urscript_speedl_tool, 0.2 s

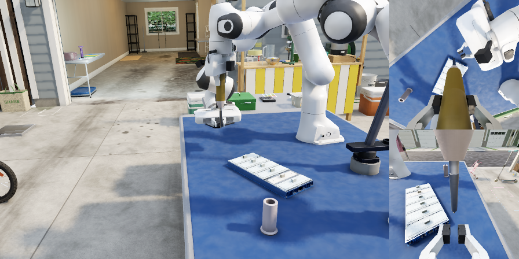R 93 408 1249, 6 26 -96, -100 0 -6, 11. L 96 219 1211, 0 100 0, 50 0 86, 35. Camera 1322, -1 33 95, 100 3 0

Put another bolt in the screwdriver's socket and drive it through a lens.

speedl(in_tool([-0.079, -0.019, -0.170, -0.01, -0.43, 0.02]), a=5) # right
rq_move(220) # right
speedl(in_tool([-0.063, -0.058, 0.035, 0.00, 0.00, 0.00]), a=5) # left
rq_move(176) # left
